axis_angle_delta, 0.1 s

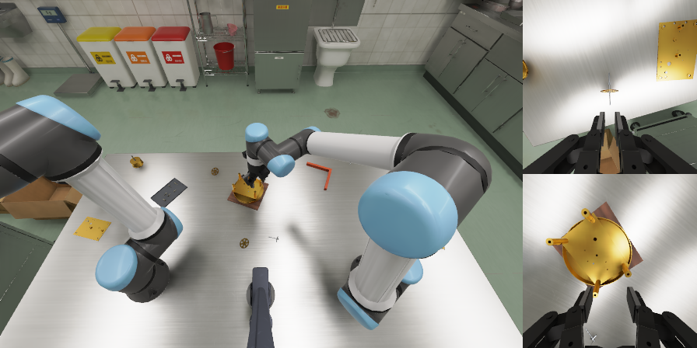R 420 8 124, 1 0 -100, 55 -84 0, 48. L 439 777 121, 0 -3 -100, -95 32 -1, 14. Camera -86 -1 856, 60 -1 -80, -2 -100 0

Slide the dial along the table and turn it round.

right position: 0.0 0.0 0.0
left position: -0.1 0.0 -1.5; rotation: 1.00 -0.02 0.03 0.5
